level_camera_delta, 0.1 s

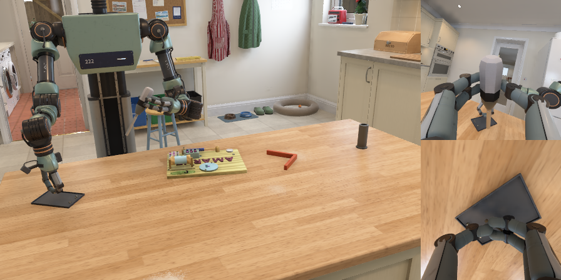R -546 584 1142, 10 99 2, -69 5 72, 0, tips 0 -6 128, 12 4 129, -12 4 130. L -251 318 1335, -71 -35 -61, -59 -18 79, 27, tips 0 22 144, 12 -22 146, -12 -22 146. Base. Camera 617, -1 34 94, 100 4 0

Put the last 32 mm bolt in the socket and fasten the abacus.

R525489521489476486500t500501499i500499499m500499500 L500499500500500500485t500469485i500525490m500525490 B500500500
